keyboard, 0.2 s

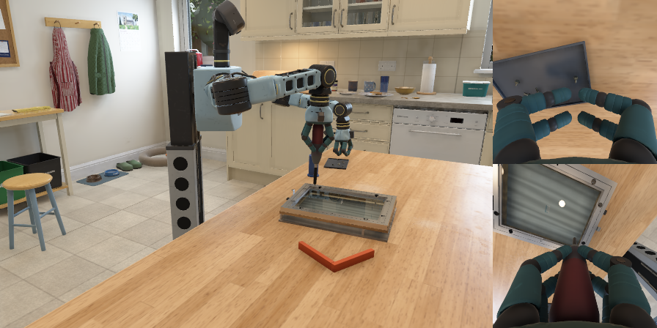R 219 286 1157, -1 100 3, -100 -1 10, 7, tips 19 -12 129, 19 11 129, -19 11 128, -19 -12 129. L 442 462 1674, 6 100 -4, 52 0 85, 7, tips 19 12 109, 19 -12 109, -19 -12 109, -19 12 109. Base. Camera 485, 0 28 96, 100 1 0

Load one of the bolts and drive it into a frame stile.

R> a18 f3 s39 k1 q4 x7
